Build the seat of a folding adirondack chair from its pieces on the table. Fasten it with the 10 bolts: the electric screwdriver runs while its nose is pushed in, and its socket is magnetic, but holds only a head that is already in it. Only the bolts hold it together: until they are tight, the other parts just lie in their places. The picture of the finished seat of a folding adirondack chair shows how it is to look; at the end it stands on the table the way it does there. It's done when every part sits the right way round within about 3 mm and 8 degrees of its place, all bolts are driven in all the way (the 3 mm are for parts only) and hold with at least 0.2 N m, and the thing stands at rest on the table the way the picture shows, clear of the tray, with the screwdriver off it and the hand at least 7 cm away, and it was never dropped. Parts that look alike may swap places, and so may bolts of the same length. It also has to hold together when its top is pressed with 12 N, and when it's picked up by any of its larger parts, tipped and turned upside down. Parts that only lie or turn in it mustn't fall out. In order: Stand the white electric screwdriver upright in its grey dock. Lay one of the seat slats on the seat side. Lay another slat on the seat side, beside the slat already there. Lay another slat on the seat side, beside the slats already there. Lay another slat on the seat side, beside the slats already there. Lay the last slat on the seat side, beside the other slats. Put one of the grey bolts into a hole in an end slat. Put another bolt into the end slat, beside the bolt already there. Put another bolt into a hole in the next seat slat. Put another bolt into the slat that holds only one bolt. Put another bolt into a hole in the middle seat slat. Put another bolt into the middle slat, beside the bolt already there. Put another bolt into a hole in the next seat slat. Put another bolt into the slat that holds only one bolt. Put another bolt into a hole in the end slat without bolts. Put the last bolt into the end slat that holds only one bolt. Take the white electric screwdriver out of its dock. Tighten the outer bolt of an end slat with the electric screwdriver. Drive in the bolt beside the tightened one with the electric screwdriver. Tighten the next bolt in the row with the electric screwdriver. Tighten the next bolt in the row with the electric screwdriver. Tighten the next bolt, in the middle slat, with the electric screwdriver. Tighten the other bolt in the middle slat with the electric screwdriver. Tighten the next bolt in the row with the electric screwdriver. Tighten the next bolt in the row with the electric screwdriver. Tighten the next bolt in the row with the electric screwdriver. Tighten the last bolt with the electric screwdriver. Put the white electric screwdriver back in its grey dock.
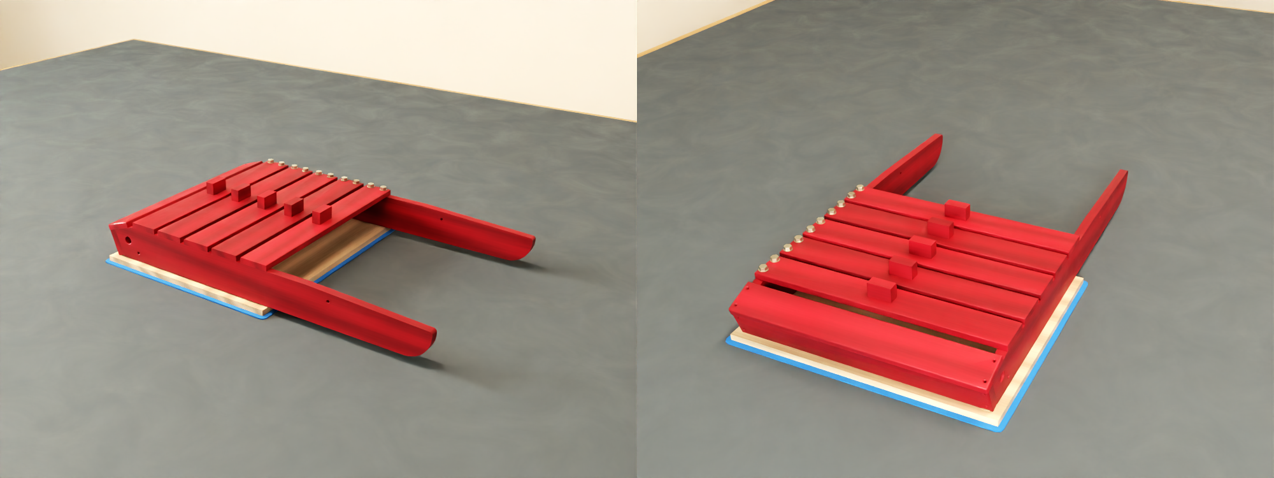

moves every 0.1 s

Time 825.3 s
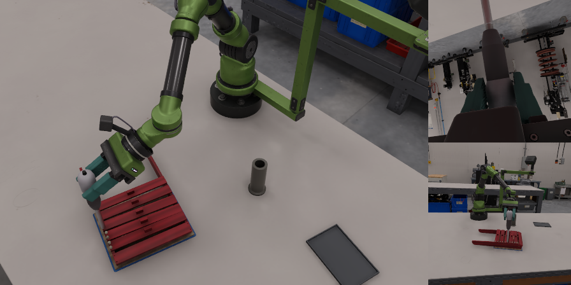C547 R430677382422549460545499411038e490611471

hold
hold
R499505500
R499505500
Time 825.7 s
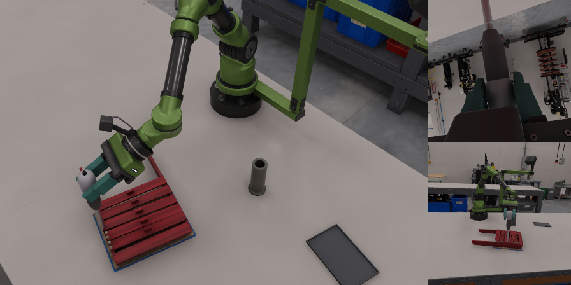C547 R430677382423549460545499411038e490611471

hold
R499505500500500500500
hold
R499505500
